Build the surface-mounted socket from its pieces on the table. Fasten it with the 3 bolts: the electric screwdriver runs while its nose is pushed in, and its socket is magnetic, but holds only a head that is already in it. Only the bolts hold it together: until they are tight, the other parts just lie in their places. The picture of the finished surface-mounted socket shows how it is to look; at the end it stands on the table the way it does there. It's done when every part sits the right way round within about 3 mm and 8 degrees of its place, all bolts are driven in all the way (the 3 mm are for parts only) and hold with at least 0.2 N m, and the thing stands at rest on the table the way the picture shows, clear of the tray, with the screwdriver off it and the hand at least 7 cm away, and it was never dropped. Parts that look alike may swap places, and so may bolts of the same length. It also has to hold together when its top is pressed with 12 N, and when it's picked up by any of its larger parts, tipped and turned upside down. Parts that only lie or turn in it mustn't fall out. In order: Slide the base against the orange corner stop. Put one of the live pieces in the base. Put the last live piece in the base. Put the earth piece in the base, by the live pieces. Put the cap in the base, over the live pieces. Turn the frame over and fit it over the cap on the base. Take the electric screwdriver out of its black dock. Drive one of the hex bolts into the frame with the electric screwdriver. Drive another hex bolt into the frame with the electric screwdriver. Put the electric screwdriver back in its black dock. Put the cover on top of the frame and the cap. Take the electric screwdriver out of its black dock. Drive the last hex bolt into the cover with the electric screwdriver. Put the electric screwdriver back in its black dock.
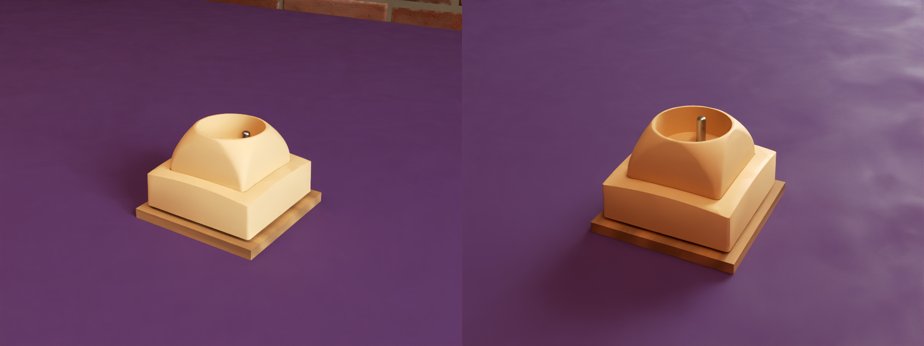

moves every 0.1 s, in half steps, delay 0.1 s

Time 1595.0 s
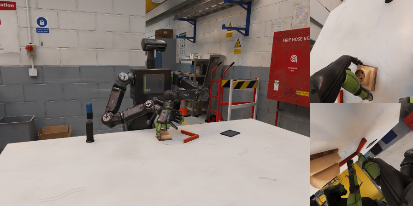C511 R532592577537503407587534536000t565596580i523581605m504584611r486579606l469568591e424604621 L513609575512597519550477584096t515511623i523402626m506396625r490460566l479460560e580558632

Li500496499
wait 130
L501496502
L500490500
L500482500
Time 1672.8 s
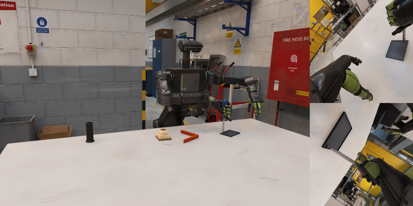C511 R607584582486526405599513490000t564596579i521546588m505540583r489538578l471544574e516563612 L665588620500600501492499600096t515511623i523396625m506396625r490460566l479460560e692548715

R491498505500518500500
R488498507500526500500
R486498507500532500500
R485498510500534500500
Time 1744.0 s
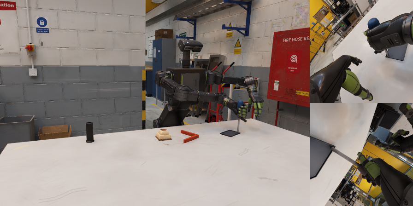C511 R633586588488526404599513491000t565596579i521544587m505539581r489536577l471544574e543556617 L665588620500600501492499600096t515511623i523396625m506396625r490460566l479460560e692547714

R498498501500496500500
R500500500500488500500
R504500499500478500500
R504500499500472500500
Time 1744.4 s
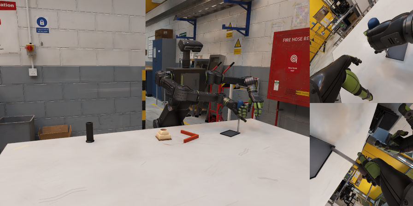C511 R634586588494526404599513497000t565596579i521544587m505539581r489536577l471544574e540556615 L665588620500600501492499600096t515511623i523396625m506396625r490460566l479460560e692547714

R504500499500466500500r500500494e461486480
R506500498500462500500
R506500498500464500500
R504498499500466500500
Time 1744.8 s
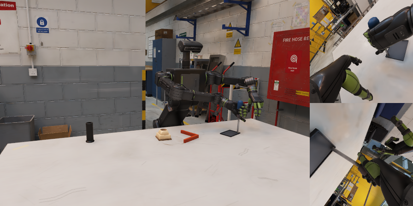C511 R637587588518527405597513522000t565596579i521544587m505539581r489536576l471544574e531553612 L665588620500600501492499600096t515511623i523396625m506396625r490460566l479460560e692548714

R501500497499474498500
R499500498499482498500
R504500500
R507498502498498501500
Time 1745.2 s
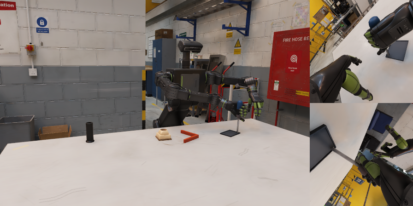C511 R638587587534527410592512538000t565596579i521544587m505539581r489536576l471544574e527552611 L665588620500600501492499600096t515511623i523396625m506396625r490460566l479460560e692548714

R507498502m500500493
R506500500
R502498499
R499498498
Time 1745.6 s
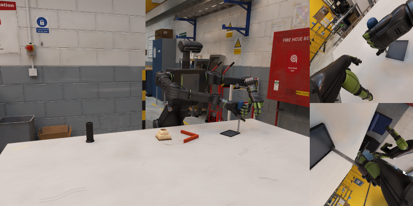C511 R640587587534527410592513538000t565596579i521544587m505539581r489536576l471544574e529552611 L665588620500600501492499600096t515511623i523396625m506396625r490460566l479460560e692548714

hold
R496496501
R496494501
hold
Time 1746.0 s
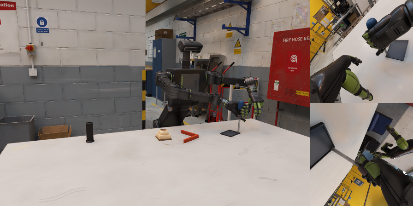C511 R640586587534527410592513538000t565596579i521544587m505539581r489536576l471544574e528552611 L665588620500600501492499600096t515511623i523396625m506396625r490460566l479460560e692548714

R498490501
R496486501
R496486500502502499500e502486499
R494490496506504498500
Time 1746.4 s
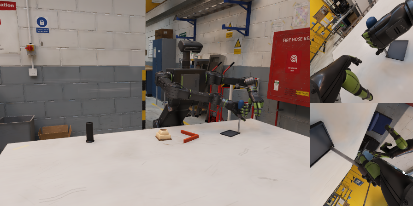C511 R640585587534527410592513538000t565596579i521544587m505539581r489536576l471544574e528551611 L665588620500600501492499600096t515511623i523396625m506396625r490460566l479460560e693548714

R488494490511510494500
R480500482516516492500
R475502477522520490500
R472506476524524489500
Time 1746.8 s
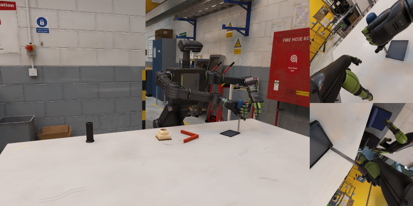C511 R637585584527533410595505530000t565596579i521544587m505539581r489536576l471544574e526553611 L665588620500600501492499600096t515511623i523396625m506396625r490460566l479460560e692548715

R470508477526524488500
R469512480525524487500
R469512480525526487500
R470514483526526488500e493514503
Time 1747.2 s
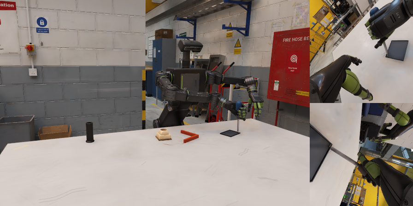C511 R630589579515548414599492512000t565596579i521544587m505539581r489536576l471544574e524557611 L665588620500600501492499600096t515511623i523396625m506396625r490460566l479460560e692548715

R470514483526526488500
R469516486526526488500
R469516490525524487500
R468518495525524487500
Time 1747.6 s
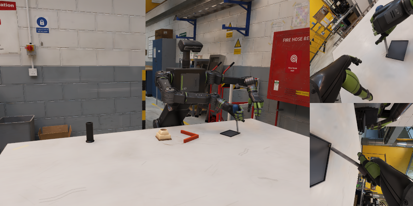C511 R624594576504563422598483491000t565596579i521544587m505539581r489536576l471544574e521561612 L665588620500600501492499600096t515511623i523396625m506396625r490460566l479460560e693547715

R468518495526526488500
R469520497526526488500
R470520498526524488500
R471522502525524487500e489514504
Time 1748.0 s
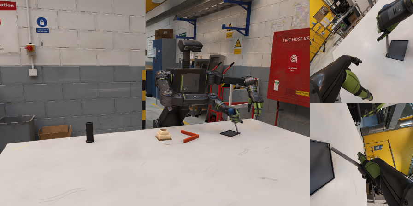C511 R617599575497577436592478469000t565596579i521544587m505539581r489536576l471544574e519566613 L665588620500600501492499600096t515511623i523396625m506396625r490460566l479460560e692547715

R472522504525526487500
R470524507526526488500
R473522508526524488500
R474524512525524487500
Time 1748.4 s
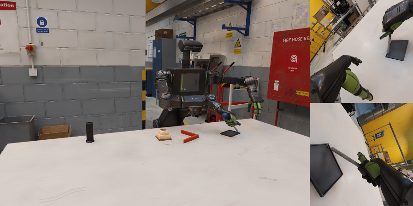C511 R611605576494588452582477448000t565596579i521544587m505539581r489536576l471544574e516570615 L665588620500600501492499600096t515511623i523396625m506396625r490460566l479460560e692547715

R476524515525524487500
R476524515526524488500
R478522517526526488500
R481522518526524488500
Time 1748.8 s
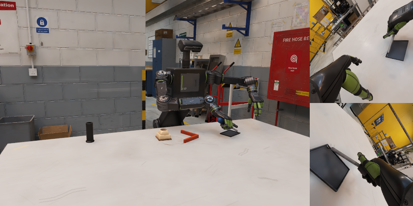C511 R606612580495596471569482430000t565596579i521544587m505539581r489536576l471544574e514575617 L665588620500600501492499600096t515511623i523396625m506396625r490460566l479460560e692547715

R485522516520520490500
R488520513514514493500
R493514509509508497500
R495506504504504499500
